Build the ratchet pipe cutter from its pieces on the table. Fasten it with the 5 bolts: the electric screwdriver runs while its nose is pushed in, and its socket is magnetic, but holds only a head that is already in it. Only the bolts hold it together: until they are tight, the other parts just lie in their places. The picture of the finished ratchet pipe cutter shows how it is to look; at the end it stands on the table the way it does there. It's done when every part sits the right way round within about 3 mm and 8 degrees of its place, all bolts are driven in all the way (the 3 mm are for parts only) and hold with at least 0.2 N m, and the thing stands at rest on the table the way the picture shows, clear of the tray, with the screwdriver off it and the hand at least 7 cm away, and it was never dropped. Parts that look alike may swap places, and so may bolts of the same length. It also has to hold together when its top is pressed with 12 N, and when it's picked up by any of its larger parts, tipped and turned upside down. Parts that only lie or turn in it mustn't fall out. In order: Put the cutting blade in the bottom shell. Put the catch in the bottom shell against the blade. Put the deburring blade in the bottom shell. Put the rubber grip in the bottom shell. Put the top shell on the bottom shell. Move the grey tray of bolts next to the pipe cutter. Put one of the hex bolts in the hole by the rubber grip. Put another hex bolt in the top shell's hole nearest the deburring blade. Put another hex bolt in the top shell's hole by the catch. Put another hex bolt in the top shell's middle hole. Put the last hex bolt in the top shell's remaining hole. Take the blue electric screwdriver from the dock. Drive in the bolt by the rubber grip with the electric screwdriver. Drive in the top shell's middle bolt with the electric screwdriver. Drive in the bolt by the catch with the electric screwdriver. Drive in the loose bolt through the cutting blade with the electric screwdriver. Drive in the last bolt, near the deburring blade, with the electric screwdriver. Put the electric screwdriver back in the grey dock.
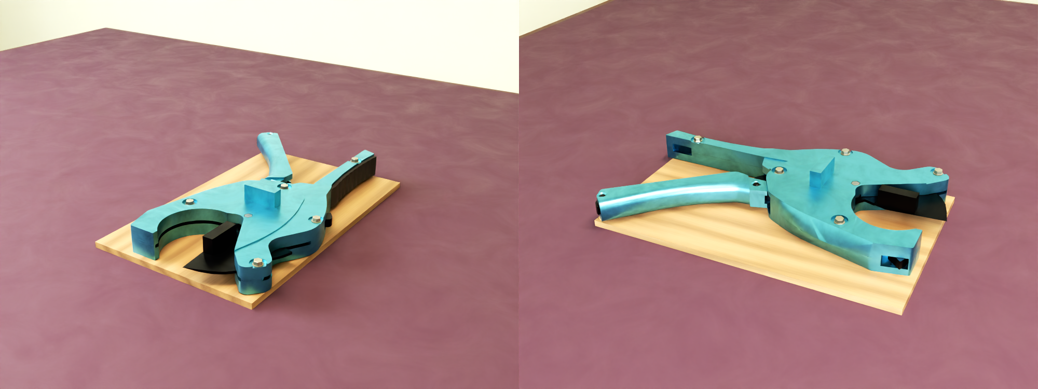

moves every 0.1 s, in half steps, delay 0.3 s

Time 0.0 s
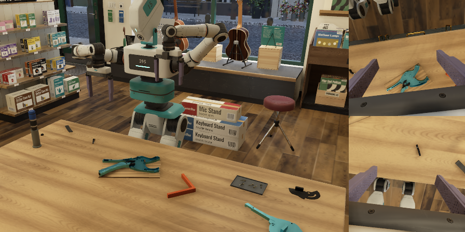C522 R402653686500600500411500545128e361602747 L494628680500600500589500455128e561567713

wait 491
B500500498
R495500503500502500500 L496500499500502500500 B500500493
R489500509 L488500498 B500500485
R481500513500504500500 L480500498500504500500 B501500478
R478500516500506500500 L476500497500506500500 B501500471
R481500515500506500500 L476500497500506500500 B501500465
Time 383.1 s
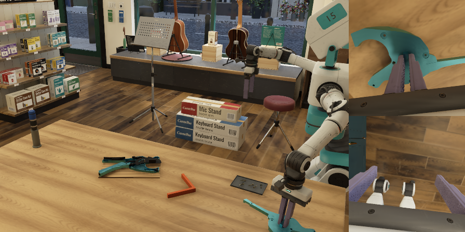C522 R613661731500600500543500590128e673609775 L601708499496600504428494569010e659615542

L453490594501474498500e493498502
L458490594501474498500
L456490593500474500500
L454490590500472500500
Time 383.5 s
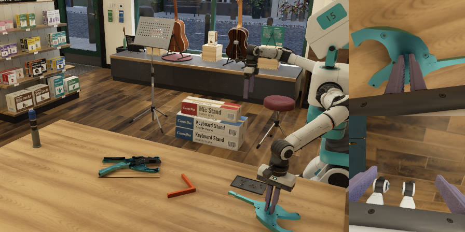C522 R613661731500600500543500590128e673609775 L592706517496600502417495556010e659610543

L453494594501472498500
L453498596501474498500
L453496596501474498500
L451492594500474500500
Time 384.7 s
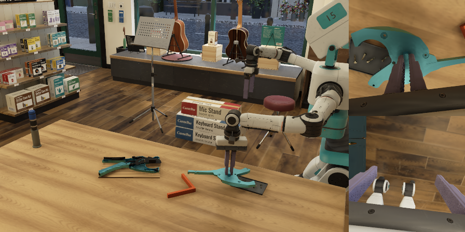C522 R613661732500600500543500590128e673609775 L562702576500600499400500501010e634633553

hold
hold
hold
hold
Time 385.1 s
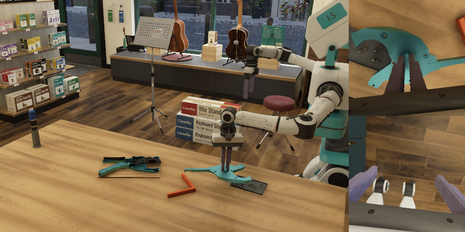C522 R613661731500600500543500590128e673609775 L560701580500600499400500497010e631636556

hold
B504500500
B512500500
B521500499
L497500503 B530500499
R499502502 B539500499
B546500499
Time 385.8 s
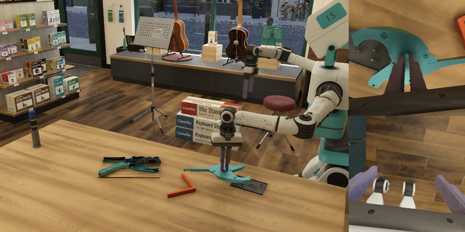C522 R612661732500600500543500590128e671609776 L558701581500600499400499497010e629636557

R499502502 B553500498
R501500503 L499498502 B558500498
L499498504 B562500498
B566500498
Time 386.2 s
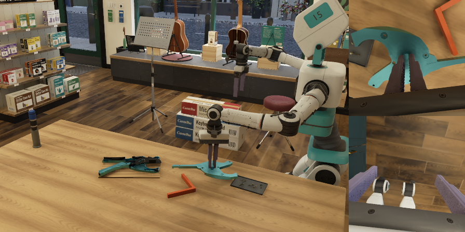C522 R597661740500600500543500590128e657609783 L543701589500600499400500497010e614636564

B568500498
B569500498
B569499497
B567499497
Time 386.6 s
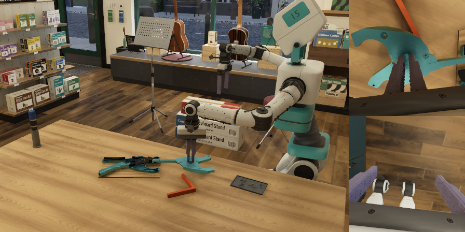C522 R574661752500600500544500590128e634609795 L518701602500600499400500498010e589636577

B564500498
L501498498 B561500499
B556500498
R500500500 B549500498
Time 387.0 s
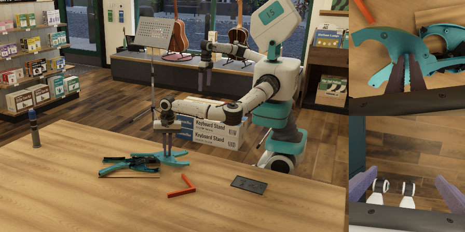C522 R547661766500600500545500589128e608609808 L491701616500600499400500499010e561636591

B542500499
B535500499
L503498499 B526500499
L503498499 B517500499
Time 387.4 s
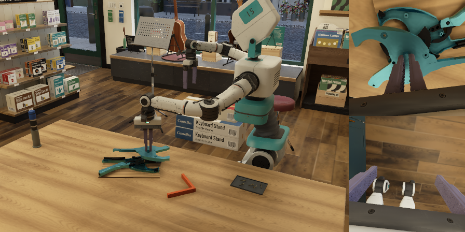C522 R525661778500600500545500589128e586609819 L468702628500600499400500499010e538636602

R501498496 L504496495 B508500500
hold
hold
hold
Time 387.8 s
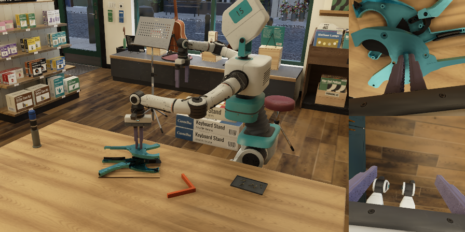C522 R514661783500600500545500589128e575609825 L457702634500600499400500499010e528636608

hold
hold
hold
hold
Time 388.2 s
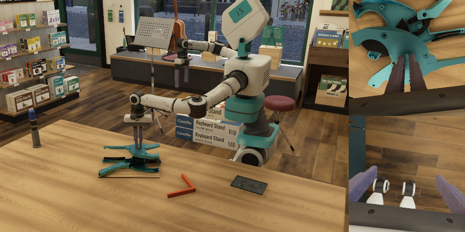C522 R514661783500600500545500589128e575609825 L457701633500600499400500499010e528636607

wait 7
L501498498
L500496494
L502494488
L503494484
L503496484
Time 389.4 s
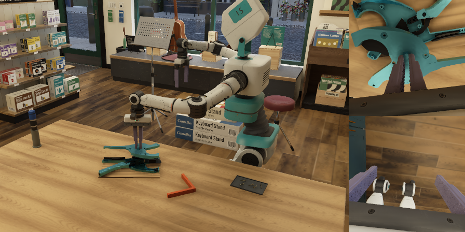C522 R514661783500600500545500589128e575609825 L457701633500600499400500499010e527636607

L502500488
L501504492
L501504496
hold
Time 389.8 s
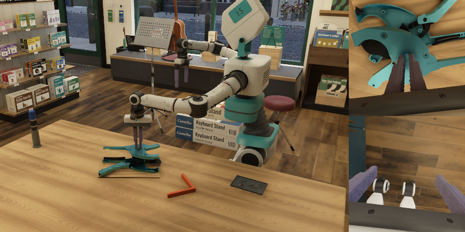C522 R514661783500600500545500589128e575609825 L457701630500600499400500499010e529635606

L502500501
hold
hold
hold
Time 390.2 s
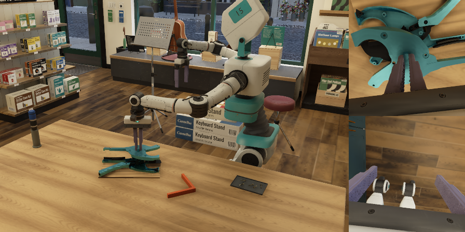C522 R514661783500600500545500589128e575609825 L457702629500600499400500499010e529635606

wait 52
L499498497
L501498492
L501500484
L499504470
L499506464
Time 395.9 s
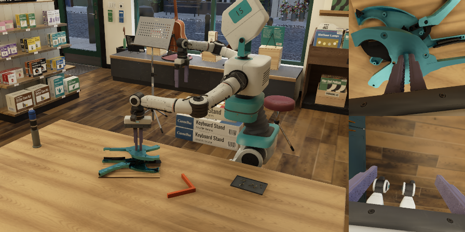C522 R514661783500600500545500589128e575609825 L457702629500600499400500499010e529635606

L499508462
L502508467498498499500
L503508478
L502508488
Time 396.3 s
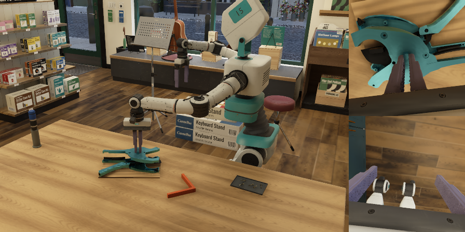C522 R514661783500600500545500589128e575609825 L457703623500600499400500499010e530634605

L501506496
L500504500
hold
hold
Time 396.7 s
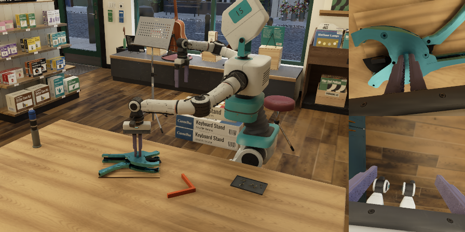C522 R514661783500600500545500589128e575609825 L458705618500600499400500498010e531633604

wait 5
R500504500 L500500500
R500508500 L500506500
R500510500 L500508500e500512500
R500508500 L500506500
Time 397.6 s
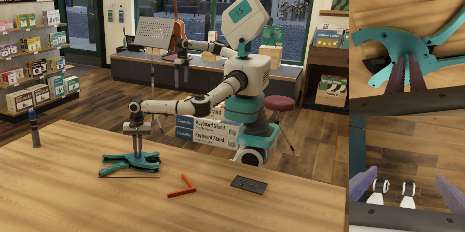C522 R514661783500600500545500589128e575609825 L458706618500600498400500498010e531633604

hold
L500498500
R502500501
hold
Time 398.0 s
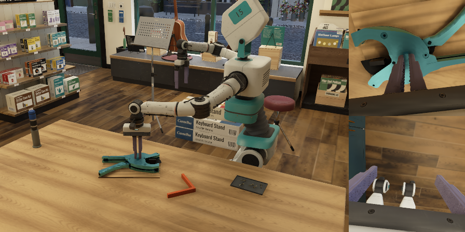C522 R514663783500600500545500589128e575611825 L457708618500600498400500498010e531635604

hold
hold
hold
hold
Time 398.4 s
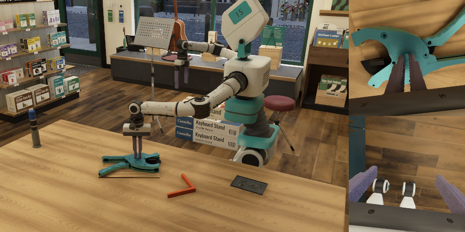C522 R514663783500600500545500589128e575611825 L457708618500600498400500498010e531635604

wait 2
L500498500500502500500
hold
L501500503500502500500
hold
L501502503
L499504502
L499504502
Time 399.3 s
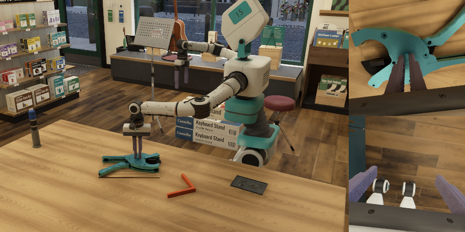C522 R514663783500600500545500589128e575611825 L457708618500600498400500500010e531635604

L500504500
L500504500
L500506500
L499506502500500500500
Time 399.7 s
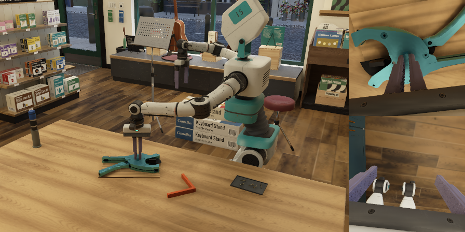C522 R514663783500600500545500589128e575611825 L457708618500600498400500500010e531635604

hold
hold
hold
hold
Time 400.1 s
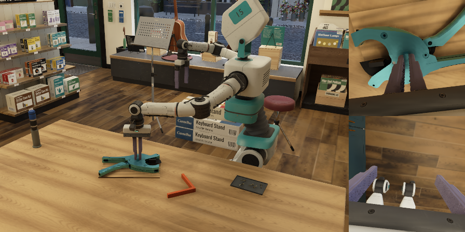C522 R514663783500600500545500589128e575611825 L457709618500600499400500499010e531635604

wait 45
L499502502500500500516
hold
L499500502
L500494500
L501486498
R500500500 L501474498
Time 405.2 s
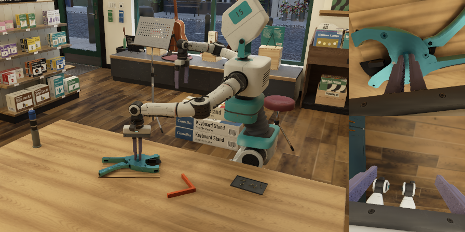C522 R514663783500600500545500589128e575611825 L457709618500600499400500499016e531636604

L502466501
L499468502
L499478502
L498490499
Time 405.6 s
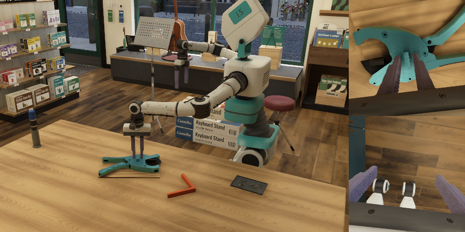C522 R514663783500600500545500589128e575611825 L457707618500600499400500499026e531635604

hold
L500500500
hold
hold
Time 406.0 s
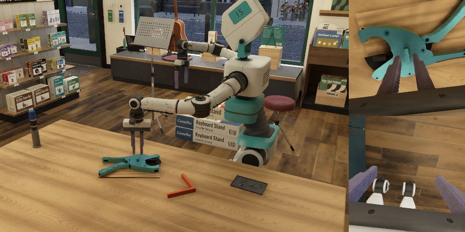C522 R514663783500600500545500589128e575611825 L457702618500600499400500499026e531634604

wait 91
L502500501500502500505
L508500502500510500500
L516502503500520500518
L527504502500536500500
L535504503500550500516
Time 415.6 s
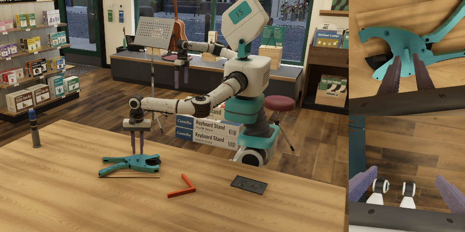C522 R514663783500600500545500589128e575611825 L458702619500600499400500501026e531634604

L543506503501560498500
L549506505501566498517
L548508507503568499500
L548510509503568499517
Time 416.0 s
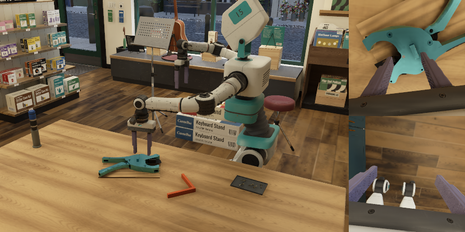C522 R514663783500600500545500589128e575611825 L464702619499600498405500531060e536630600

L546512506501568498500
L549510505500568500512
L551510506503568499500e532470491
L549510509503568499504
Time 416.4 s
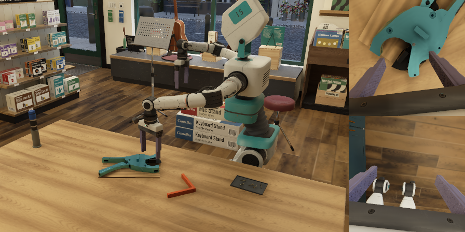C522 R514663783500600500545500589128e575611825 L474704621500600499432500574095e543621597

L547510511501568498500
L547510511501568498500
L547512511501566498500
L545510510500564500500
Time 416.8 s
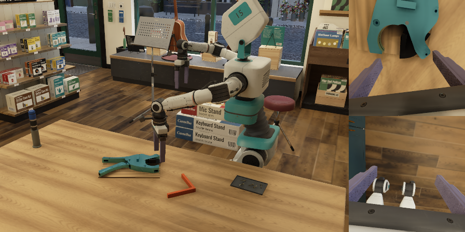C522 R514663783500600500545500589128e575611825 L485707622499600500478500597111e550614595

L541508509500558500500
L534506505501548498500
L522502503501534498500
L512500502500518500500
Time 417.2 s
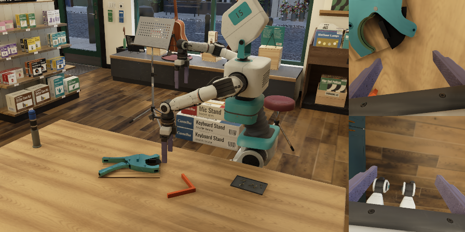C522 R514663783500600500545500589128e575611825 L495709625500600500527500596111e554608594

L506500502500508500500
L502500501
hold
hold
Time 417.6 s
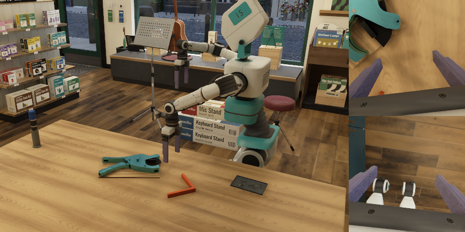C522 R514663783500600500545500589128e575611825 L500710625500600500547500588111e557605594

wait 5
B499500500
B494500500
B484500500
B474500500
B465500500
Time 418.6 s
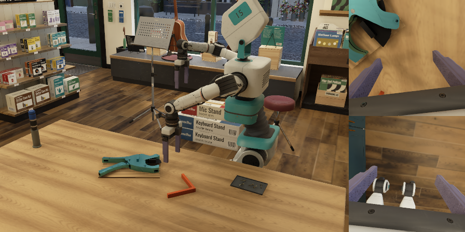C522 R514663783500600500545500589128e575611825 L500710625500600500548500588111e557605594

B456500500
B449500499
B443500499
B438500500
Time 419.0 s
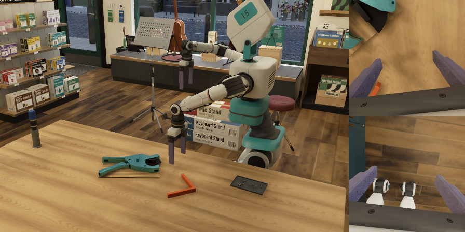C522 R523663778500600500545500589128e584611820 L509710621500600500548500588111e566605590

B435500500
B433500499
B432500499
B432500500
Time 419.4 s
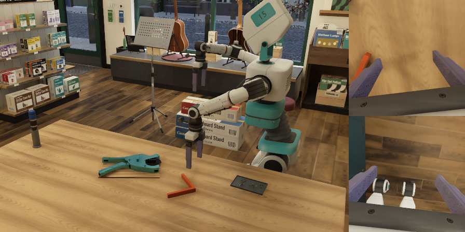C522 R545663768500600500546500589128e606611809 L530710610500600500548500588111e588605579

B435500500
B439500500
B444500499
B450500499
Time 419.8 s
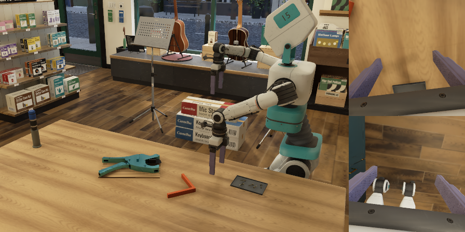C522 R572663754500600500546500589128e632611796 L557710597500600500548500588111e614605566

B457500500
L498500499 B465500500
B474500500
B484500500
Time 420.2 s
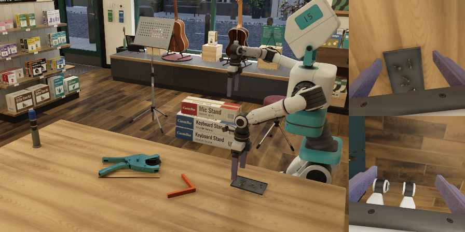C522 R594663743500600500546500589128e655611785 L579709586500600500548500588111e636605555

hold
hold
hold
hold
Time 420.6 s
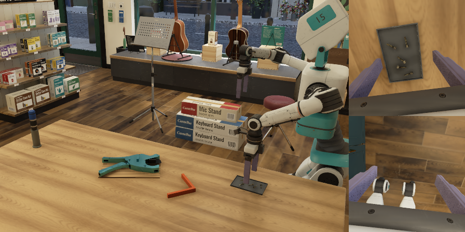C522 R605663738500600500546500589128e666611779 L590709580500600500548500588111e647605549

hold
hold
hold
hold
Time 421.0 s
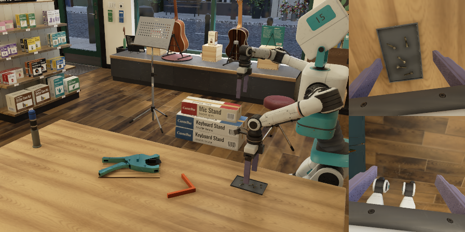C522 R605663738500600500546500589128e666611779 L590709580500600500548500588111e647605549

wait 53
L500500500500500500503
L499508496
L499516491500500500497
L495528488
L494534487
L495532490
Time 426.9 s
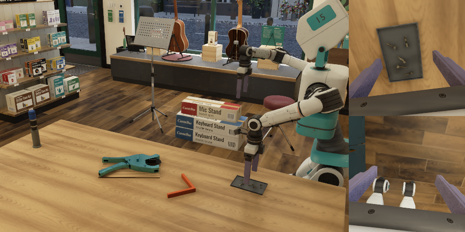C522 R605663738500600500546500589128e666611779 L590710580500600500548500588114e647605549

L497526495499502502500
L497514497
L499506497
L500504500
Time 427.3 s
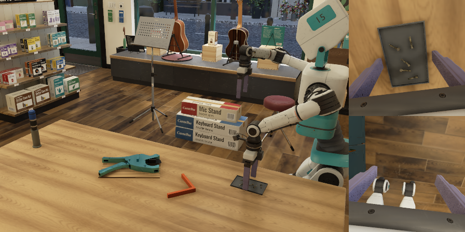C522 R605663738500600500546500589128e666611779 L589717578501600500548500588108e644608549

hold
L500500500
L500498500500500500460
L500500500500500500460
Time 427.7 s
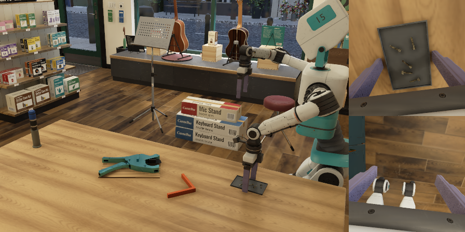C522 R605663738500600500546500589128e666611779 L588719577500600500549500587108e644609549

L500500500500500500460
L500500500500500500460
L499500497500500500490
L499500497498500499490
L499500497498500499490
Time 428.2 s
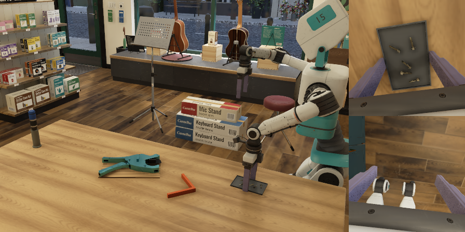C522 R605663738500600500546500589128e666611779 L588719577500600500549500587095e644609549

hold
hold
hold
hold
L499500497500500500500
